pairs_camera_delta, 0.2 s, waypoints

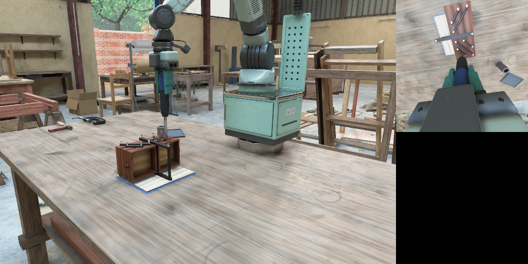R -111 -140 960, 1 97 25, -72 -17 68, 31. Camera 389, -1 -97 -26

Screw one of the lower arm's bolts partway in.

position x=+0 y=-1 z=+0 rotation rx=+0.1 ry=-0.2 rz=+0.0 grip=-31
